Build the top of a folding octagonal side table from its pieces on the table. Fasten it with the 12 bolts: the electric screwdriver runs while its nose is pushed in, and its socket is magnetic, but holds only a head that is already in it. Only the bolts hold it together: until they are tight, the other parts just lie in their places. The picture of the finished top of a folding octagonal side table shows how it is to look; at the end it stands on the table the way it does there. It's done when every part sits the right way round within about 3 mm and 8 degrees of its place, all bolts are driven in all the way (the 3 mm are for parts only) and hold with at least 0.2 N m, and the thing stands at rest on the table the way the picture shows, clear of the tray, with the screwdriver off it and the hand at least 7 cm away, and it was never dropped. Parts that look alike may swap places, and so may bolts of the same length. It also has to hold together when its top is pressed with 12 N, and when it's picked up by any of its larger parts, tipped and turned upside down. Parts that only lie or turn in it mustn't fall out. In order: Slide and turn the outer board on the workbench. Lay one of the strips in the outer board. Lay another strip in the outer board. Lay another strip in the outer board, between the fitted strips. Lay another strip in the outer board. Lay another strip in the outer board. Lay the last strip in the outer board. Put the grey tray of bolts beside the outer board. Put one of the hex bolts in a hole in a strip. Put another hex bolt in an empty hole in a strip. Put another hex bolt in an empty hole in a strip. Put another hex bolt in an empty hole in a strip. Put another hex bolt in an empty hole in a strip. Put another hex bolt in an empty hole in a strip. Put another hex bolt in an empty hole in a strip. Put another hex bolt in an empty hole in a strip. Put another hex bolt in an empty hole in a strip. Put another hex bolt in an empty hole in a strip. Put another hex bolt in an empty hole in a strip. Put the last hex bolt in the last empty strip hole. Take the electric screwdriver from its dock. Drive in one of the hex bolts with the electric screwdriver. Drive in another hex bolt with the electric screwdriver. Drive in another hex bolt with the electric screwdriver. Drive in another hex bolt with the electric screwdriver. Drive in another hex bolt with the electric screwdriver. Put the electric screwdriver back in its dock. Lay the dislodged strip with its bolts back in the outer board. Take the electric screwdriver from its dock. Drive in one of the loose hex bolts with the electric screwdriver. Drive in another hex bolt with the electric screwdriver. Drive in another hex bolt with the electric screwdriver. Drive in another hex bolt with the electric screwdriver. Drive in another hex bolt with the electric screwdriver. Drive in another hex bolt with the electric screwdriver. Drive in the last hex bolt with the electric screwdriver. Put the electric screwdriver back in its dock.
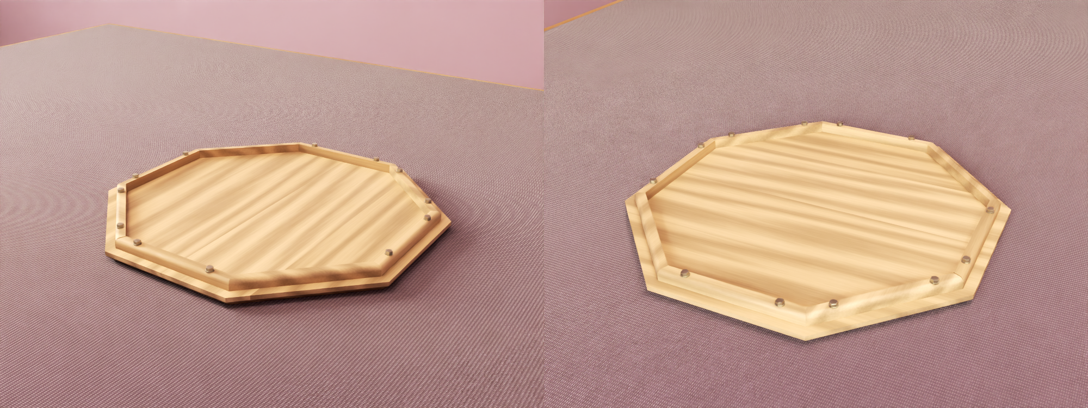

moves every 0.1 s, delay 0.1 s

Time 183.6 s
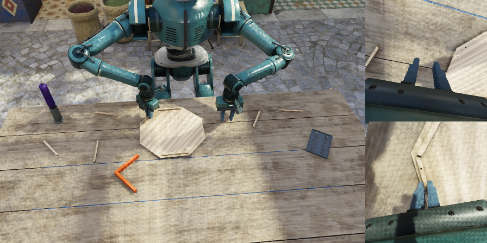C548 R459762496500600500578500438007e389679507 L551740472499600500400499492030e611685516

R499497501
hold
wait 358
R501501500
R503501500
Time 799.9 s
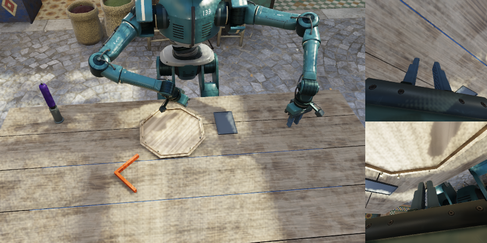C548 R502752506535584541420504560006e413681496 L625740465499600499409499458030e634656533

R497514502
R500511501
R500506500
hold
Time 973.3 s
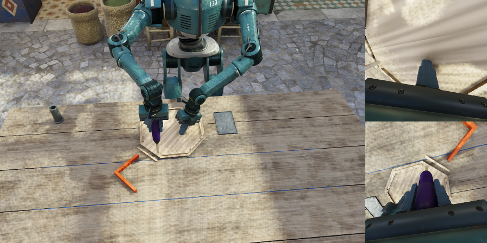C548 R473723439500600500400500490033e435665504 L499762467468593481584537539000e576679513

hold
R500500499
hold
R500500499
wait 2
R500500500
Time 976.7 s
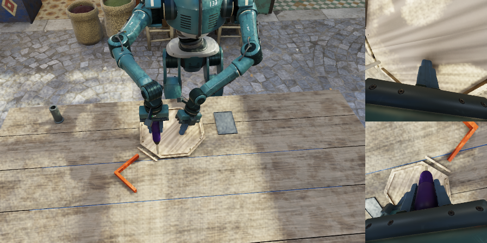C548 R473724439500600500400500490033e435665504 L499762467467593481584537539000e576679513

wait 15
R500497500
R500494500
R500492499
R500493499
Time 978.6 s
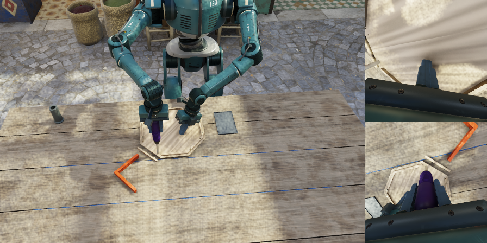C548 R473723439500600500400500490033e435665504 L499762467468593481584537539000e576679513

hold
hold
R500501499
R500502499
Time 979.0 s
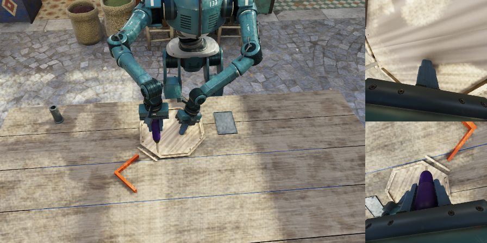C548 R473721439501600500400501490033e435664504 L499762467468593481584537539000e576679513

R500504500
R500504500
R500504500
R500502499
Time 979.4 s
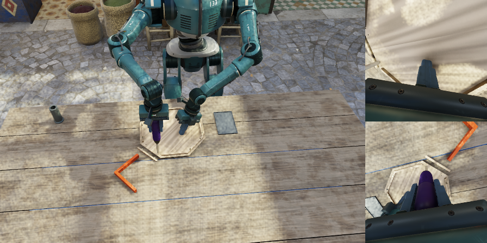C548 R473723439501600500400500490033e435665504 L499762467468593481584537539000e576679513

R500502499
hold
R500501500
R500501499
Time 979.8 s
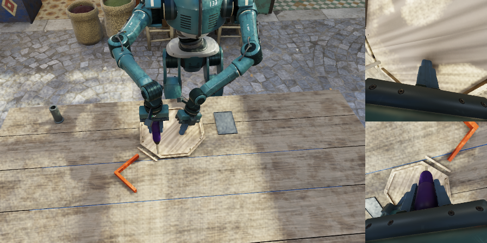C548 R473724439500600500400500490033e435665504 L499762467468593481584537539000e576679513

hold
hold
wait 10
R500499499
R500494499
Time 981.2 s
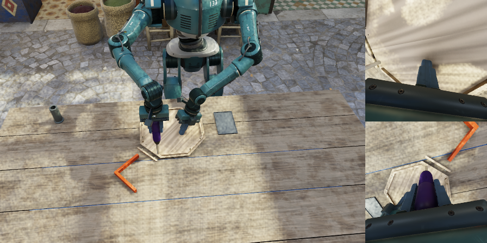C548 R473724439500600500400500490033e435665504 L499762467467593481584537539000e576679513

R500485499
R499475499
R499474500
R500480500
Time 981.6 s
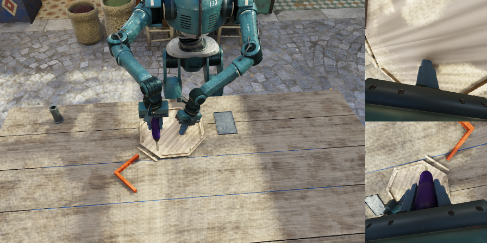C548 R473715439501600500400501490033e435662504 L499762467468593481584537539000e576679513

R500488500
hold
hold
hold
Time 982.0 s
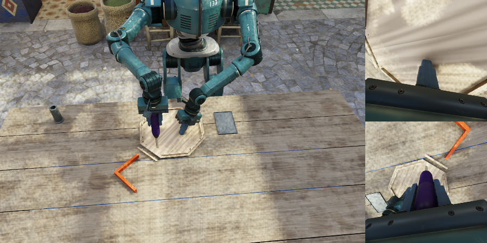C548 R473713439501600500400501490033e434660504 L499762467468593481584537539000e576679513

hold
hold
hold
hold
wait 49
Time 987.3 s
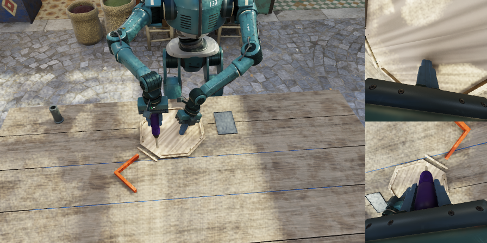C548 R473713439501600500400501490033e435660504 L499762467468593481584537539000e576679513

hold
hold
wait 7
R500504499
R501509499
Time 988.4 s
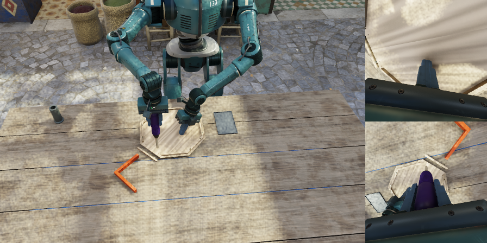C548 R473713439501600500400501491033e435661504 L499762467468593481584537539000e576679513

R501513499
R500513500
R499511500
R499508499
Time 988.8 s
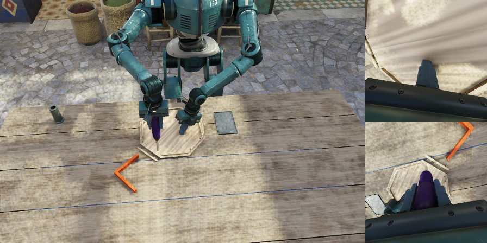C548 R473719439501600500400501490033e435663504 L499762467468593481584537539000e576679513

R500506499
R500506500
R500506500
R500505500
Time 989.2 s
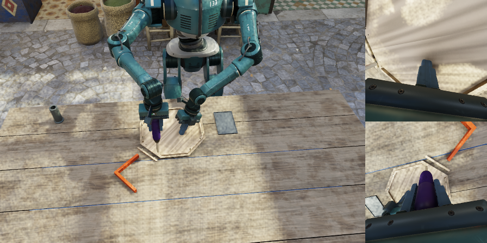C548 R473722439500600500400500490033e435664504 L499762467468593481584537539000e576679513

R500503499
hold
hold
R500500500
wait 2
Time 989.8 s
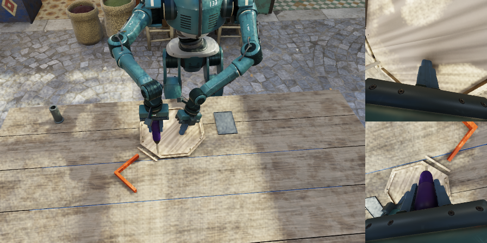C548 R473723439501600500400500491033e435665504 L499762467468593481584537539000e576679513

hold
R500500499
hold
hold
R500500500
hold
hold
hold
R500500499
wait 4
R500500499
hold
hold
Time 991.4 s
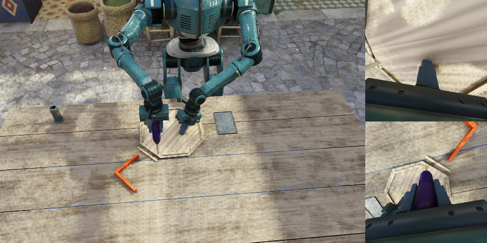C548 R473723439501600500400501490033e435665504 L499762467468593481584537539000e576679513

R500500500
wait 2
R500500499
hold
R500500499
R499500500
hold
R499500500
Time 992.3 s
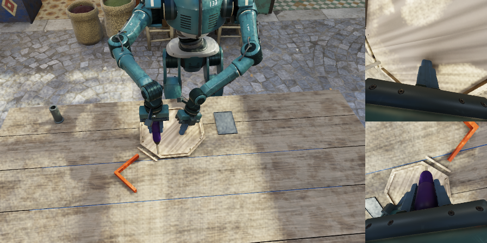C548 R473724439501600500400501490033e435665504 L499762467468593481584537539000e576679513

hold
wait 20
R500497499
R500492499
R501483499
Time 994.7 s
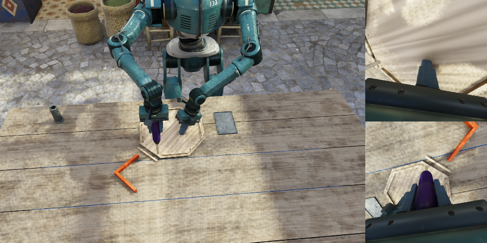C548 R473723439500600500400500490033e435665504 L499762467468593481584537539000e576679513

R501475500
R500475500
R499482499
R499490499
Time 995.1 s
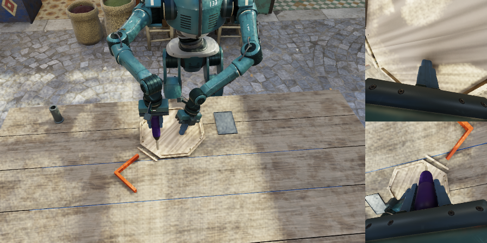C548 R473714439501600500400501490033e435661504 L499762467468593481584537539000e576679513

hold
hold
hold
hold
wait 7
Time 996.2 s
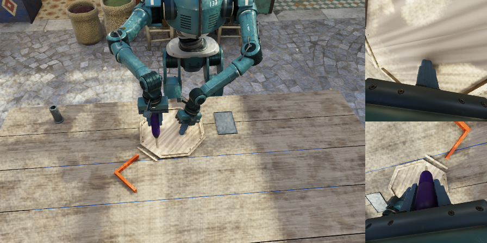C548 R473713439501600500400501490033e435660504 L499762467468593481584537539000e576679513

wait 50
R500501499
R499505499
R499509500
R499513500
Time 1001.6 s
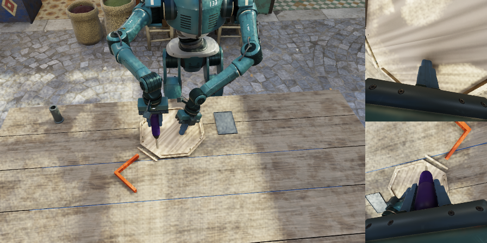C548 R473715439501600500400501490033e434661504 L499762467468593481584537539000e576679513

R500513499
R500510499
R501506499
R500505500
